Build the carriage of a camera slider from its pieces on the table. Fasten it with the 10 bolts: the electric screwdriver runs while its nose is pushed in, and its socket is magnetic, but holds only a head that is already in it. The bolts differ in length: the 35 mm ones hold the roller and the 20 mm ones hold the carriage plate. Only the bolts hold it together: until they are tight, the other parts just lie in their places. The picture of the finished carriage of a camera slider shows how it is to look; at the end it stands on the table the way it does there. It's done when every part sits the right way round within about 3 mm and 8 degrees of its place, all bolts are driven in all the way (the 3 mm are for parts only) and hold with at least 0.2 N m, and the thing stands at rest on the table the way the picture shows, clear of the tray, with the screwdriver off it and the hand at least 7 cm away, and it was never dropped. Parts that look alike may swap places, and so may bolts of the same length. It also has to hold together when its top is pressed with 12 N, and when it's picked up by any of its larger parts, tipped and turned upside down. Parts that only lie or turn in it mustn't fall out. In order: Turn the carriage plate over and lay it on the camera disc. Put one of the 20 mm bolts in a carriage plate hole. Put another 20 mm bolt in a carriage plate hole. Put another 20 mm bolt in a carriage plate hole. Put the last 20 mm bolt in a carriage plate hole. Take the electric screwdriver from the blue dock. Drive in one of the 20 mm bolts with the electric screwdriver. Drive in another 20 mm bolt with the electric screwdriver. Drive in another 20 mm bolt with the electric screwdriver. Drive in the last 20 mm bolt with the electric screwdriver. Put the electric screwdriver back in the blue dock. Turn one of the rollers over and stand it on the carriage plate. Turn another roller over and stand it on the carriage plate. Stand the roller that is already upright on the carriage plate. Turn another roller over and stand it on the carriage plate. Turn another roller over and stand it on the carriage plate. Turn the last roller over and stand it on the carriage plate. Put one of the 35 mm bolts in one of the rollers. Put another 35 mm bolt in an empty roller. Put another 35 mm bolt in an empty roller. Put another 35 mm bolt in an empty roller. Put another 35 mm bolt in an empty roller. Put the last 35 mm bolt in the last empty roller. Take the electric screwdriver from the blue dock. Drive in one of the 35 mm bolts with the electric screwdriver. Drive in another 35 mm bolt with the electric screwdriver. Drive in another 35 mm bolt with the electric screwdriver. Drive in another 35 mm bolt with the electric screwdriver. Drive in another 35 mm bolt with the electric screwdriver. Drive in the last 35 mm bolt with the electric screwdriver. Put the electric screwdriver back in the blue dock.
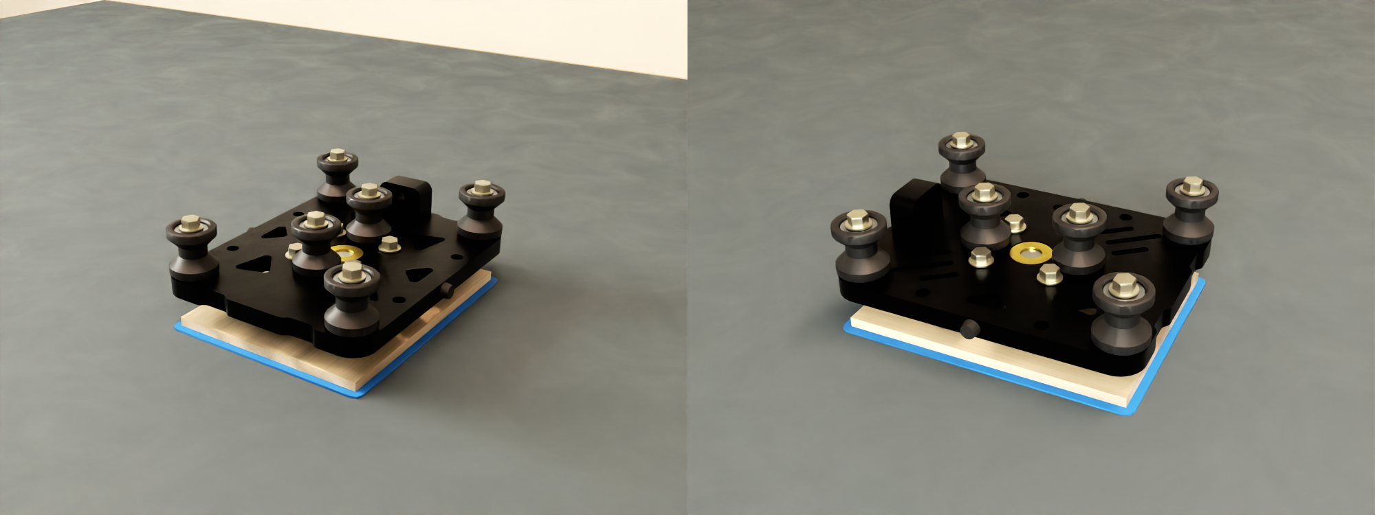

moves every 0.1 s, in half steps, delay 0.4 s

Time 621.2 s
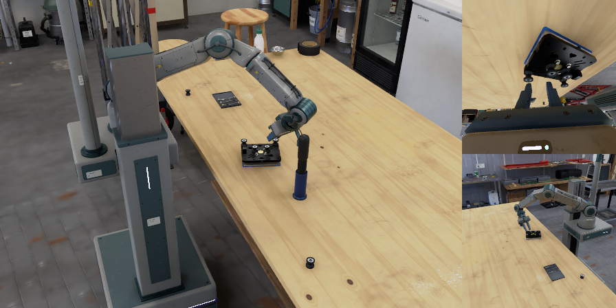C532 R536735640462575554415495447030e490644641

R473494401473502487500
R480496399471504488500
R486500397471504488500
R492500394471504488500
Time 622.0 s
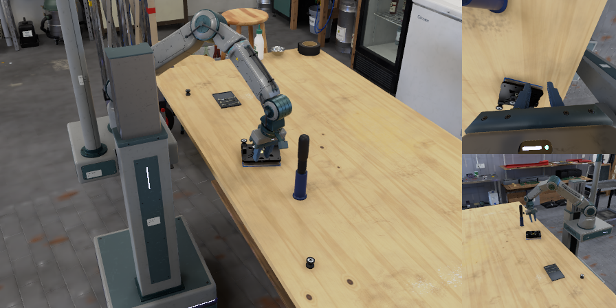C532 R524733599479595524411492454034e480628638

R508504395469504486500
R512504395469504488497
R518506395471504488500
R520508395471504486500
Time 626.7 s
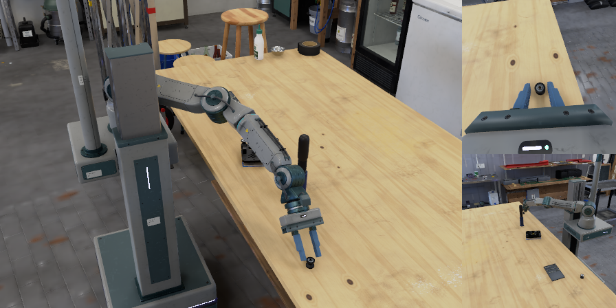C532 R554748495520572433404501472035e487681602

hold
hold
R500498500500500500465
hold
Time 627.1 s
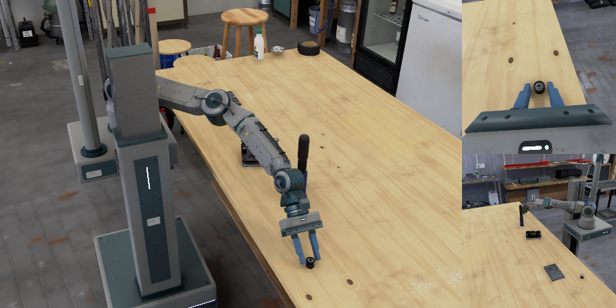C532 R554750495520572433404501472035e487683602

hold
hold
hold
hold
hold
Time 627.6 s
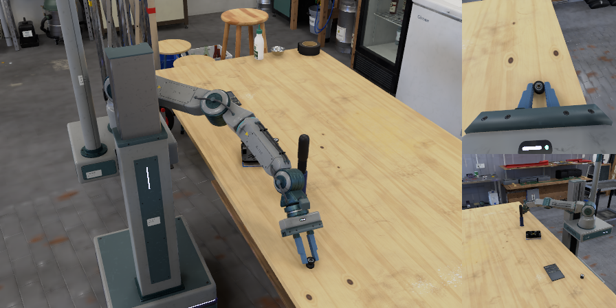C532 R554750495520572433404501472023e487683602

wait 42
R500496500
R498490500
R496482502
R492472504502500502500
R477466511508500504500
R457466520514498507500
R438470529521498511500
R422478538527496513500e486408509
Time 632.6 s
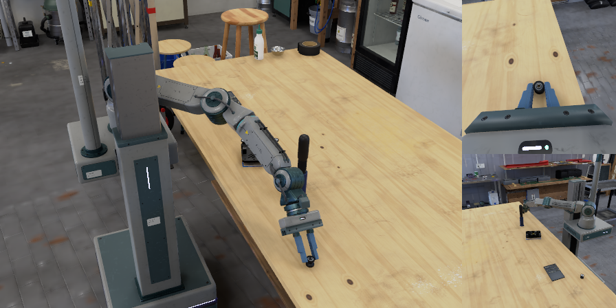C532 R554748495520572433404501472023e487681602

R414484545531496514500
R417488553533496516500
R427492558535496518500
R437494562535496518500
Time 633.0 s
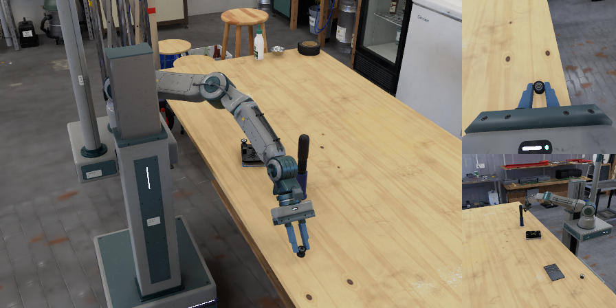C532 R546742499517578440404499471023e487667605

R443496565535496518500
R450496569535496518500
R454498569537496518500
R456498569537494518500
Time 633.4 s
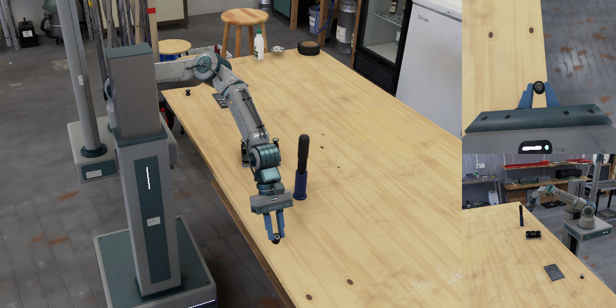C532 R531740508511589457405496468023e482650606

R460502572535494518500
R468502576535496518500
R476504577535496518500
R482504577535496518500
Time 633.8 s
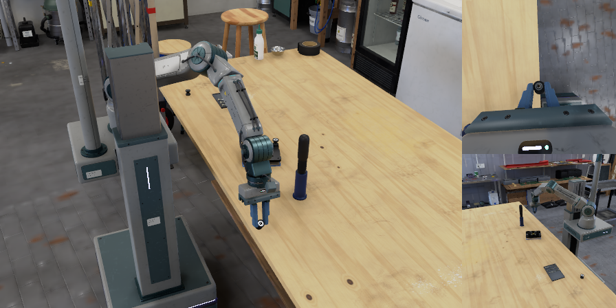C532 R520739522501598480407493464023e479643606

R484506581535496518500
R487508583535496518500
R493510585535496516500
R503510586535496516500
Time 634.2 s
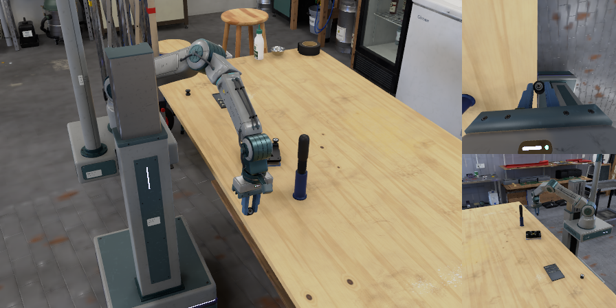C532 R512740540488599508410492458023e478642606

R515512589533494516500
R525514593533494516500
R531516590531496514500
R531518582529498514500
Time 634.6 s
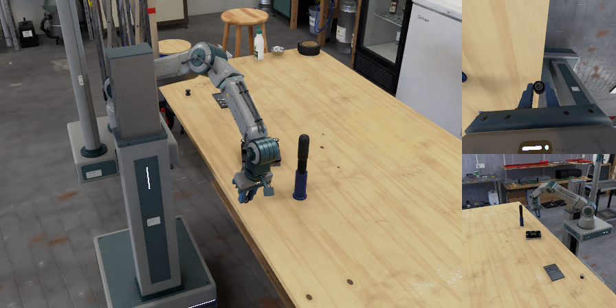C532 R509741557475592531412492453023e480644606

R526522567523498511500
R521526549516498507500
R514526527510498503500
R507526512
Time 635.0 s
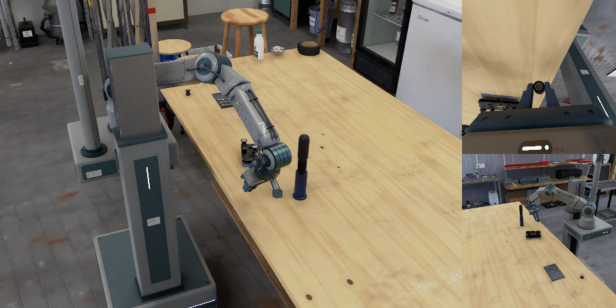C532 R513744574465581547415494448023e484652607

R502520504
R500514502
R500508500
hold
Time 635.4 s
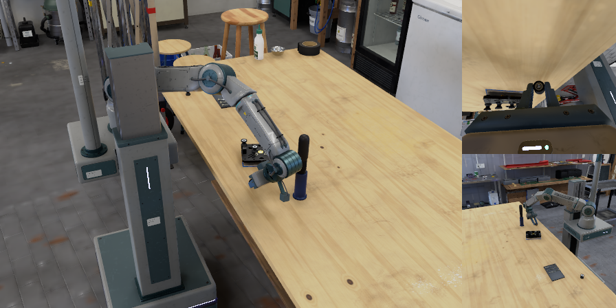C532 R518748587459570558416495446023e487661607

hold
hold
hold
hold
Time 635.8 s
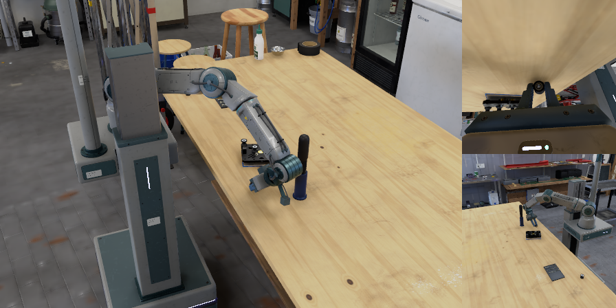C532 R518752588458570558416496446023e487664607

R500500500500500500515
R500500500500500500510
hold
R500500500498500498500
R500500500494500496500
R498498500488500493500
R498500500481500489500
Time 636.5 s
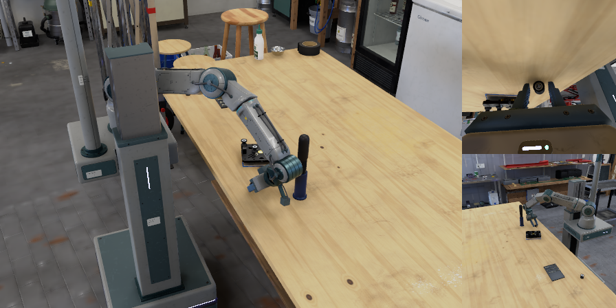C532 R518752588458570558416496446038e487664606

R500498500475500483500
R500500502471500480500
R500498502467500480500
R498500502467500480500
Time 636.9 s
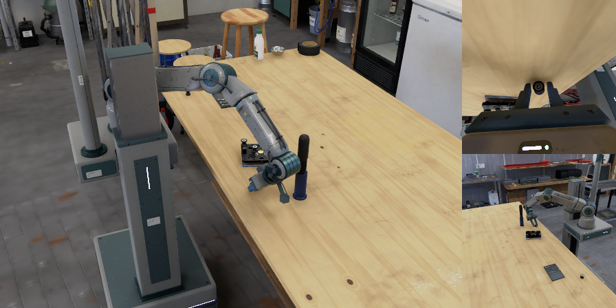C532 R518753588460573555416496446033e487660608

R498498502467500478500
R498498502467500478500
R500498502467500478500
R500500502467500480500
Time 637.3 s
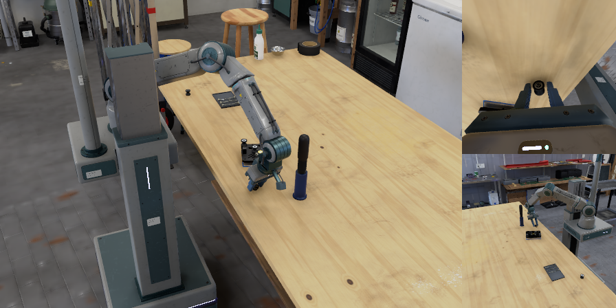C532 R518752588473589537415496447033e486647618

R500498500467500480500
R498498500467500478500
R500500502467500478500
R500500502467500478500
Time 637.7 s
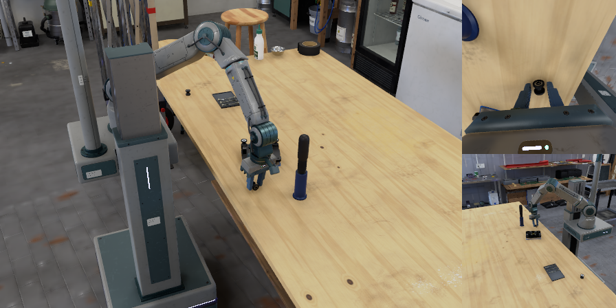C532 R518752588488598515415497448033e483634629

R500500502467500478500
R500500502467500478500
R498500500465500480500
R498500500465500480500
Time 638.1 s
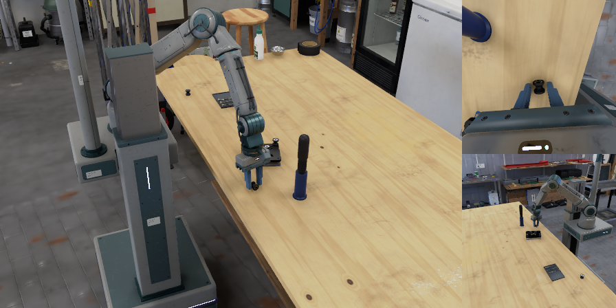C532 R518752588504600491414498448033e479626638

R498498500467500478500
R500498500467500478500
R502498500469500480500
R502500504473500481500e516518495
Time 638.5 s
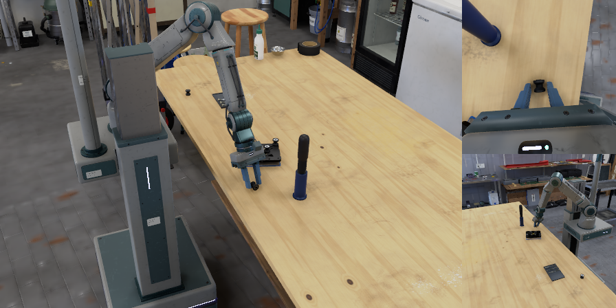C532 R518752588517594470414499449033e475621640

R500500502479500485500
R500500498485500491500
R502498500492500494500
hold
